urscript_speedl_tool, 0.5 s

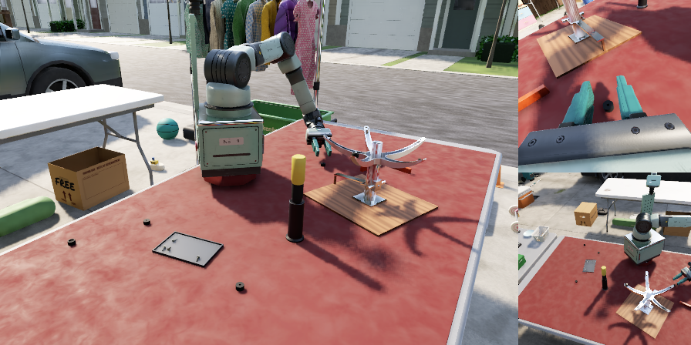R 252 492 1345, 8 34 -94, -100 0 -9, 36. Camera 548, 0 40 92, 100 -1 0

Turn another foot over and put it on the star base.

speedl(in_tool([-0.020, 0.000, 0.005, 0.00, 0.00, 0.00]), a=5)
rq_move(157)
